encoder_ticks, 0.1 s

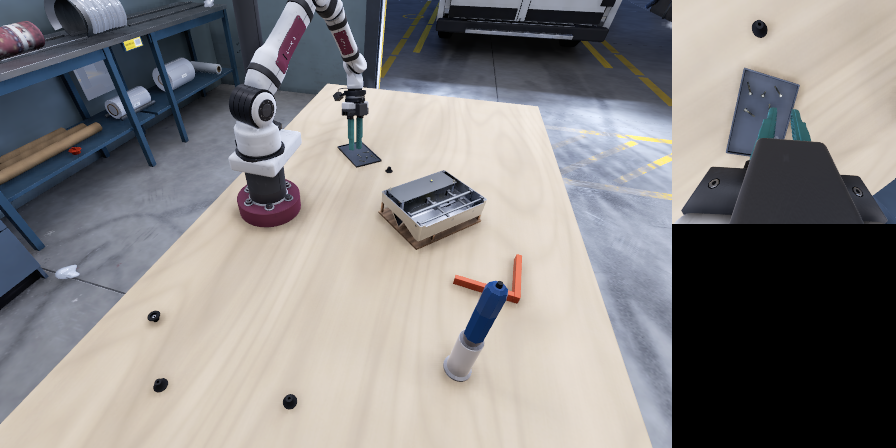R joints -72 43 101 -31 60 103, 157 328 48, 12 -28 -95, -60 -78 16, 20. Camera 400 -648 591, -23 71 -66, 95 30 0
1230,2539,3193,1699,2727,3220,20

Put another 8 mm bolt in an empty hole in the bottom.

1221,2532,3182,1748,2701,3314,20
